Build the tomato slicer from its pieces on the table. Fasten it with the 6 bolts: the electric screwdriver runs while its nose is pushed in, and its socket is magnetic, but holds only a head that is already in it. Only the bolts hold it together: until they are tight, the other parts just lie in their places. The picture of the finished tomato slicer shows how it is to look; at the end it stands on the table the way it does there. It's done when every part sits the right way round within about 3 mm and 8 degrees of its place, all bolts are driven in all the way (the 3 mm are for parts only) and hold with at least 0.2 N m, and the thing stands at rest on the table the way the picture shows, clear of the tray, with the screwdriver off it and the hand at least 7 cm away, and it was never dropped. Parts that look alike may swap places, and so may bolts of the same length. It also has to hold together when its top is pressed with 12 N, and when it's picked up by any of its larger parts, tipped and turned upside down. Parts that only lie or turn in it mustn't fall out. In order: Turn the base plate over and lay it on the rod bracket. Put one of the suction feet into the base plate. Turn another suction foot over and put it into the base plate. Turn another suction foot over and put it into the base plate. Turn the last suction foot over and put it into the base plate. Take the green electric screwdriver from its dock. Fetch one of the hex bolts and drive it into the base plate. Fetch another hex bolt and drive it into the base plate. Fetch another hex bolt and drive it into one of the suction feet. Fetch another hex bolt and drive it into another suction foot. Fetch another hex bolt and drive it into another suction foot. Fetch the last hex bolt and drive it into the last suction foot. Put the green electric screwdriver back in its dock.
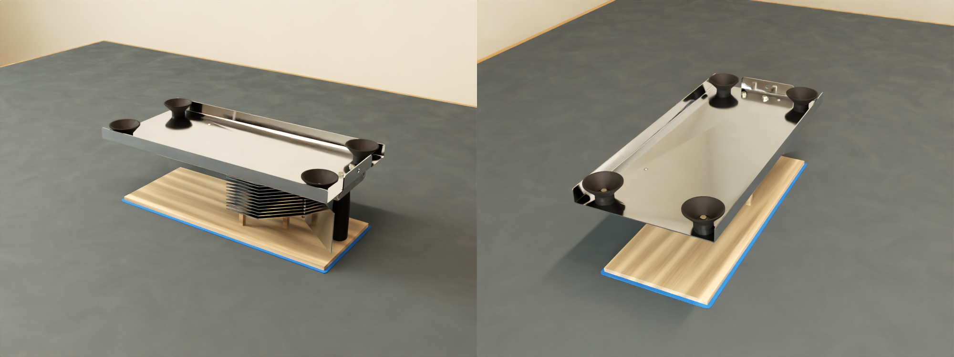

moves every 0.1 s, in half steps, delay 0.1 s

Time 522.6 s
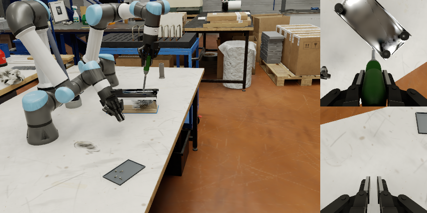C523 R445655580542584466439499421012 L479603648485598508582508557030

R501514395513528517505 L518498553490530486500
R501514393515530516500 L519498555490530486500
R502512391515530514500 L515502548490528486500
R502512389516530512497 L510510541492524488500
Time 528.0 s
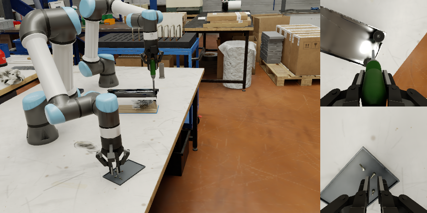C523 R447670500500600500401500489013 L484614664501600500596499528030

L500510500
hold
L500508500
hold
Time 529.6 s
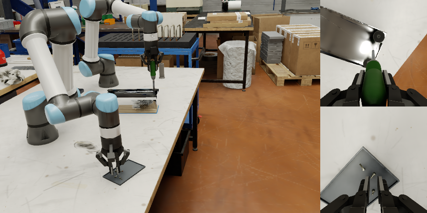C523 R447670500500600500401500489013 L484616664501600500596499528030

R500510500
R500512500 L500510500
R502510499
R502508499 L500510500
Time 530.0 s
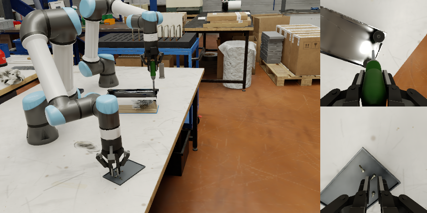C523 R448672500500600500401500489013 L484616664501600500596499528030

R500506500 L500510500
hold
R500502500 L500510500
hold
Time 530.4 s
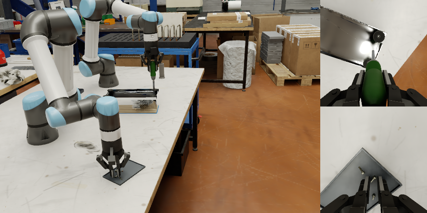C523 R448673500500600500401500489013 L484616664501600500596499528030

L500512500
hold
hold
R501500502500500500493
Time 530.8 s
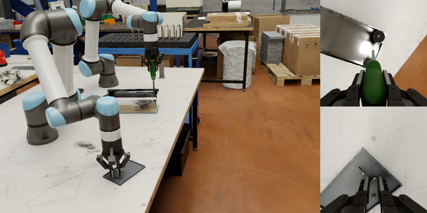C523 R448673500500600500401500489013 L484616664501600500596499528030

hold
hold
hold
hold
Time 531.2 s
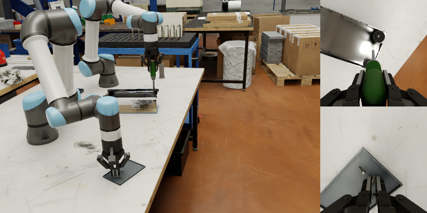C523 R448673500500600500401500489006 L484616664501600500596499528030

R500500500500500500497 L500512500
hold
hold
hold
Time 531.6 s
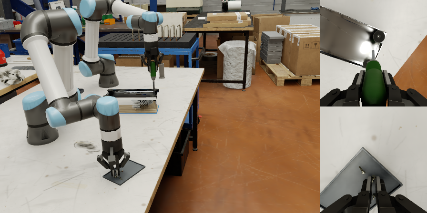C523 R448673500500600500401500489006 L484616664501600500596499528030

hold
hold
hold
R499500498
hold
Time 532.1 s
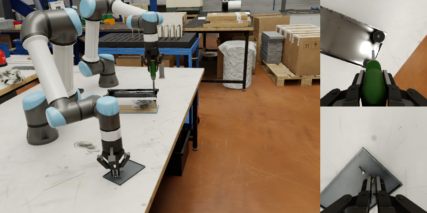C523 R448673500500600500401500489006 L484616664501600500596499528030

hold
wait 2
R500500500500500500508
hold
hold
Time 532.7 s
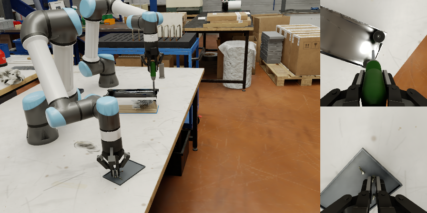C523 R448673500500600500401500489015 L484616664501600500596499528030

hold
hold
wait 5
R501496502500502500503
R501486502500504500503
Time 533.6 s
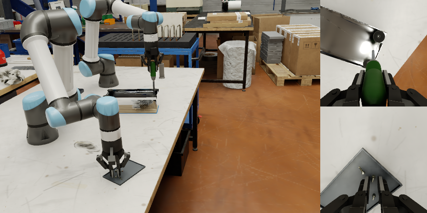C523 R448672500500600500401500490014 L484616664501600500596499528030

R499480504500506500495
R498486507500510500500
R499496509500510500500
R500502506500506500500
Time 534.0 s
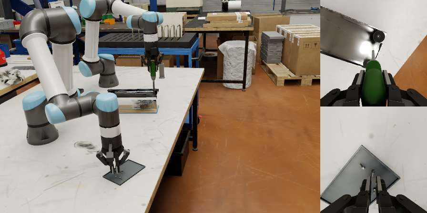C523 R448670501500600500400500496008 L484616664501600500596499528030

hold
hold
hold
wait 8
R500502500500502500500
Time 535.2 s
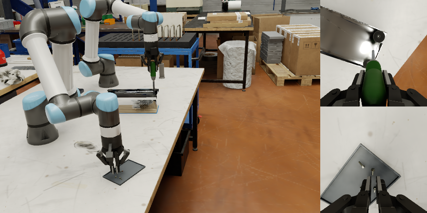C523 R448670501500600500400500497008 L484616664501600500596499528030

R501506498500506500500
R503510497500508500500
R503510497
R502510499
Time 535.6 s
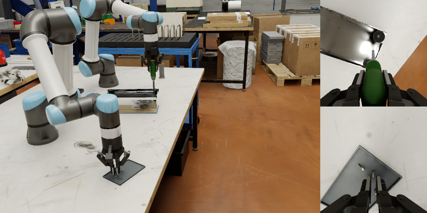C523 R448671501500600500400500501008 L484616664501600500596499528030

R500508500
hold
R500502500
R500502500
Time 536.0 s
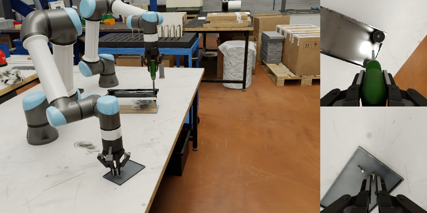C523 R448673501500600500400500501008 L484616664501600500596499528030

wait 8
R500502500
hold
hold
hold
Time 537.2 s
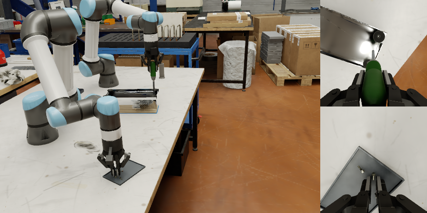C523 R448673501500600500400500501008 L484616664501600500596499528030

hold
R500500500500500500492
hold
hold
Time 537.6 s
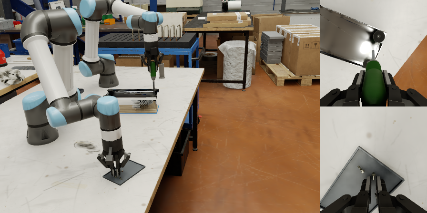C523 R448673501500600500400500501002 L484616664501600500596499528030

hold
hold
hold
hold
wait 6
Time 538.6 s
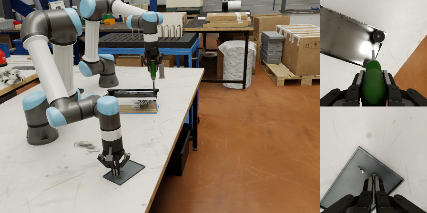C523 R448673501500600500400500501002 L484616664501600500596499528030

hold
hold
hold
hold
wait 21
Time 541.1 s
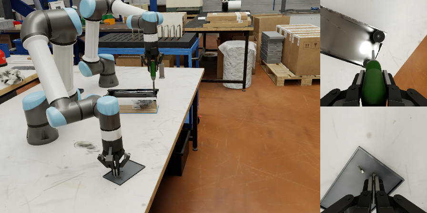C523 R448673501500600500400500501002 L484616664501600500596499528030

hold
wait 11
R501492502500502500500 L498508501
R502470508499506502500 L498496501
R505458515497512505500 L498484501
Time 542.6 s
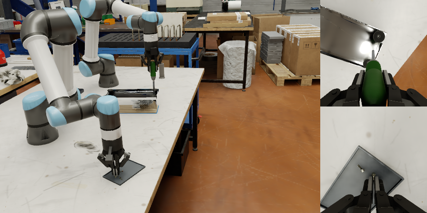C523 R448670502499600499400499503002 L484615664501600500596499528030

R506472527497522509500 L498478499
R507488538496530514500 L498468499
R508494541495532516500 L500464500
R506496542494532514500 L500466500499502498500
